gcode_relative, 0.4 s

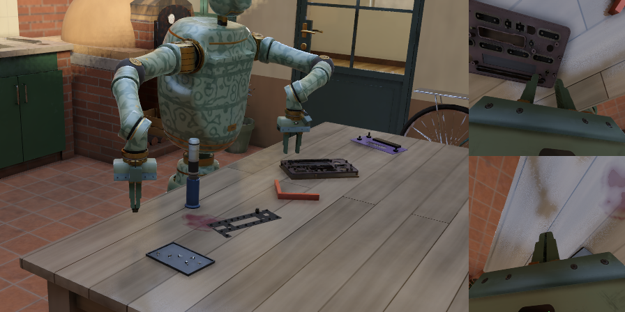R 330 -743 79, 0 0 -100, 72 69 0, 2. L 424 -14 78, 0 0 -100, -70 -72 0, 34. Base. Camera 1328 -1839 692, -51 81 -30, 84 54 5

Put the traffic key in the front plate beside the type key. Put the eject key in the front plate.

T1 G91 G1 X0.0 Y0.0 Z0.0 A0.0 B0.0 C0.0 S4.0
T2 G91 G1 X-0.4 Y0.0 Z2.7
